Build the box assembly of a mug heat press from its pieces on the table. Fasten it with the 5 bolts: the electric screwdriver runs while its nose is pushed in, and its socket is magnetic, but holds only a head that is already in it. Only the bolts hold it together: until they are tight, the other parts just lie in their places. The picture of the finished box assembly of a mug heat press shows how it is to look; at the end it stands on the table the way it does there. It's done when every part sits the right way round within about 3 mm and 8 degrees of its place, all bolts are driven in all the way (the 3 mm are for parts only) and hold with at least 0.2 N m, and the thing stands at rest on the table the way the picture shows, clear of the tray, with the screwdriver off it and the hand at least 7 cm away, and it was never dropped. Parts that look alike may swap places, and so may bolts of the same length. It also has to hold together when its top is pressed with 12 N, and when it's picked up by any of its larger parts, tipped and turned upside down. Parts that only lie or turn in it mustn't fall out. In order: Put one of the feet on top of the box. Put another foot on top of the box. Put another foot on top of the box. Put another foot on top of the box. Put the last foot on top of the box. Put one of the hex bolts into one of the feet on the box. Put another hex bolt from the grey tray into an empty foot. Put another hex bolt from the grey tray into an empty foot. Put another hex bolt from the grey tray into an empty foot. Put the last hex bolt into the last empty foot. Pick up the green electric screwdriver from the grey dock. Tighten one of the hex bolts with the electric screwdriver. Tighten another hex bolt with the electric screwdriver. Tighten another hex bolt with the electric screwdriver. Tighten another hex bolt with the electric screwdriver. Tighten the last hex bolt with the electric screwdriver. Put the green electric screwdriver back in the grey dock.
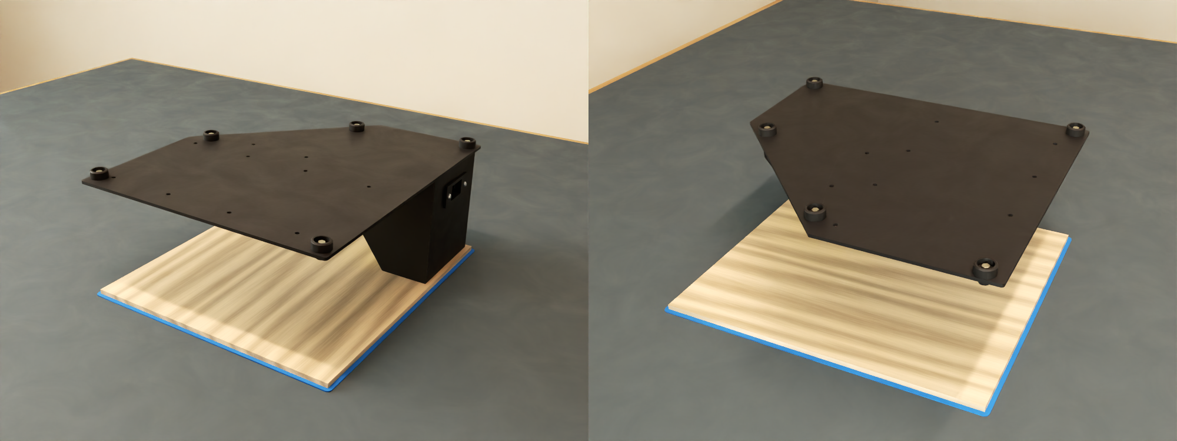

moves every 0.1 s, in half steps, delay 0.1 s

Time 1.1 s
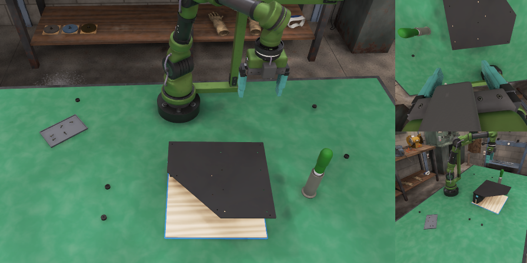C547 R539663436500600500400500492094e491621496

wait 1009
R500500500500500500460
R502498501500498500460
R506496502500498500460
R519504504500492500500
R534516507500482500460
R550534509500472500470
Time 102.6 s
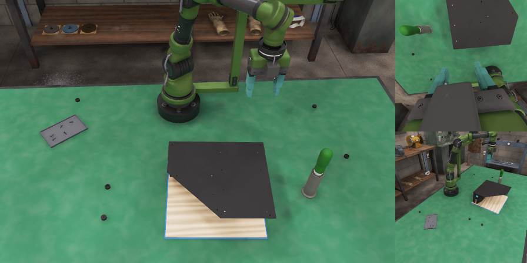C547 R542663437500600500401500487057e492621496

R565550509500464500500
R575560512500460500500
R582564512500458500500
R582568512500458500500
R581572511498458499500
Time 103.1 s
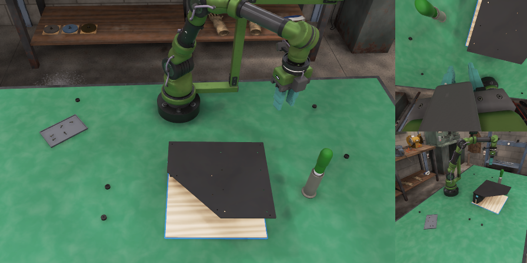C547 R561678440499600500412499453034e500624490

R582574512498458496500
R586576515496456495500
R587578513493456493500
R585578512491458489500
R587576513490458486500
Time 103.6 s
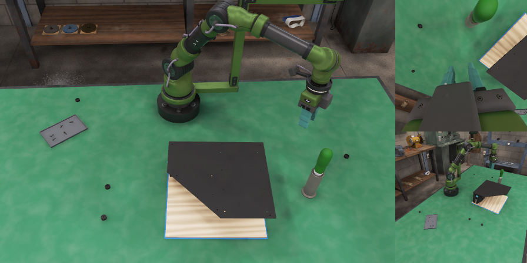C547 R584699444503600497437500422034e513632483

R587574516492456484500
R587574516493456483500
R584574516493458483500
R581572514494462481500
R578570514494466481500
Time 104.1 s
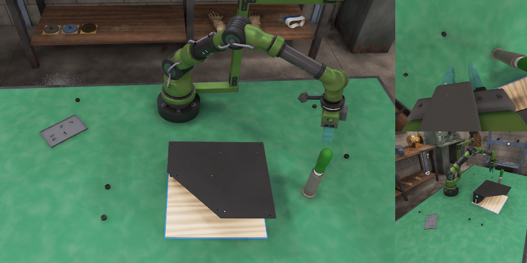C547 R607720448519598495473500404034e524642478

R578568514497474480500
R582568517497482480500
R575564512497492483500
R566558508499498484500
R550544502498500486500
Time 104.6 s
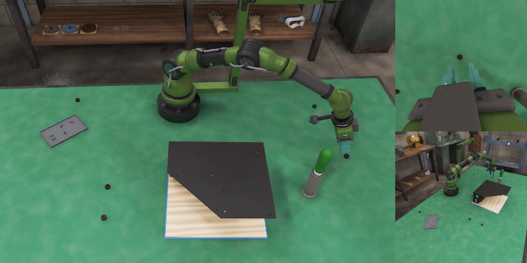C547 R628738452535594497491500400034e536657474

R536530498497500490500
R520516497
hold
hold
hold
R501500498
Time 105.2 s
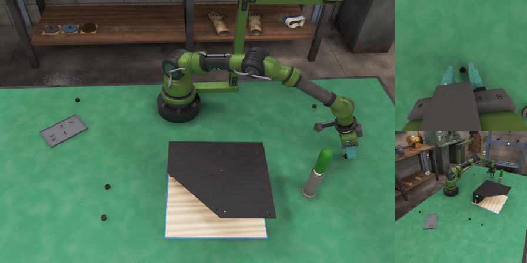C547 R634744453540591496491500400034e541665474

hold
hold
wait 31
R500504500
R500508500
R501516498
